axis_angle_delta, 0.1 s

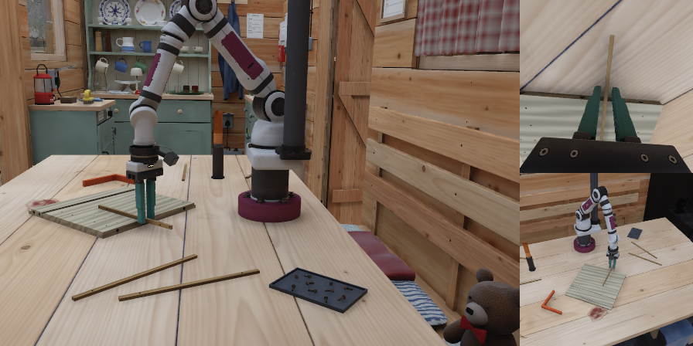R 315 106 789, 0 0 -100, 67 75 0, 18. Camera 188 1221 1149, -13 -97 -22, -99 12 2

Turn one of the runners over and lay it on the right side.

position: 0.0 0.0 0.0; gripper: 0.0
